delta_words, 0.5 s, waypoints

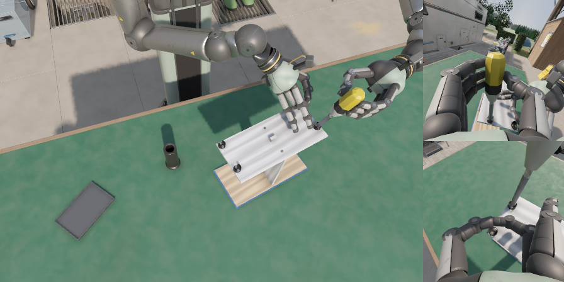R 274 638 483, 74 61 -28, -35 -1 -94, 0, tips 0 -8 128, 23 91 139, 0 4 129, -23 89 140. L 320 523 401, -82 2 -57, -56 -20 80, 26, tips 0 24 145, 23 -20 146, 0 -20 146, -23 -20 147. Base. Camera 1634, 2 87 49, 100 -2 0

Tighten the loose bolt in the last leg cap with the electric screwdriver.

R right 1 down 1 near 1t500501499i500502498m500499499r500505496 L left 20 up 6 away 34 tipnear 11 tipright 6 close 14t500475490i500513496m500513496r500514496 B500500500
